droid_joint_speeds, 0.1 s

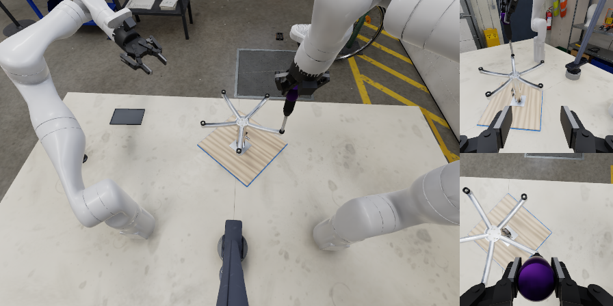R joints 13 -6 -24 101 11 68 142, 371 -149 1144, 36 1 -93, 4 -100 1, 36. L joints -37 70 -74 48 -3 115 98, 515 289 1101, -53 -76 -37, -82 57 0, 58. Camera -93 4 1570, 51 3 -86, 6 -100 0

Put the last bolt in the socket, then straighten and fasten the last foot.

[-0.01, -0.06, 0.04, -0.02, -0.04, 0.06, 0.07, 0.69, 0.00, 0.00, 0.00, 0.00, 0.00, 0.00, 0.00, 0.32]
